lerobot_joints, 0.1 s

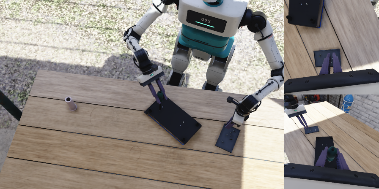R joints 43 29 -29 106 63 -81 -13, 549 -73 229, 39 60 -70, 84 -54 0, 31. L joints 30 46 -26 100 58 -95 116, 484 301 72, 15 -15 -98, -99 2 -16, 10. Torso joints 368. Base. Camera 1207 166 1661, -40 -22 -89, -41 91 -4
{"right_j1.pos": 43.1, "right_j2.pos": 28.8, "right_j3.pos": -28.9, "right_j4.pos": 105.7, "right_j5.pos": 63.4, "right_j6.pos": -81.4, "right_j7.pos": -12.7, "right_grip.pos": 24, "left_j1.pos": 30.1, "left_j2.pos": 45.7, "left_j3.pos": -26.0, "left_j4.pos": 100.5, "left_j5.pos": 58.2, "left_j6.pos": -94.7, "left_j7.pos": 115.5, "left_grip.pos": 8, "t1.pos": 368.2, "forward.pos": 0.0, "left.pos": 0.0, "turn_left.pos": 0.0}

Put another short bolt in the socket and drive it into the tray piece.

{"right_j1.pos": 43.2, "right_j2.pos": 28.8, "right_j3.pos": -28.9, "right_j4.pos": 105.7, "right_j5.pos": 63.5, "right_j6.pos": -81.4, "right_j7.pos": -12.7, "right_grip.pos": 16, "left_j1.pos": 35.2, "left_j2.pos": 46.4, "left_j3.pos": -31.4, "left_j4.pos": 93.3, "left_j5.pos": 56.5, "left_j6.pos": -99.9, "left_j7.pos": 105.3, "left_grip.pos": 8, "t1.pos": 368.2, "forward.pos": 0.0, "left.pos": 0.0, "turn_left.pos": 0.0}
